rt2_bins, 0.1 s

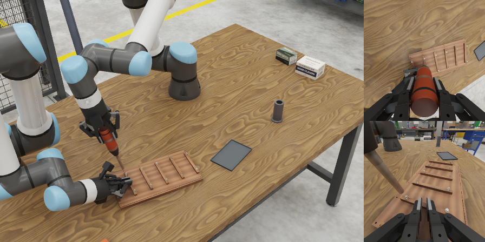R 382 -130 41, -6 90 -43, 100 7 0, 10. L 322 -136 221, 10 19 -98, 49 85 22, 38. Camera 1312 -627 1140, -60 49 -63, 65 76 -2

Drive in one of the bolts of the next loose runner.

0 128 128 128 128 128 128 223 128 128 128 128 128 128 255
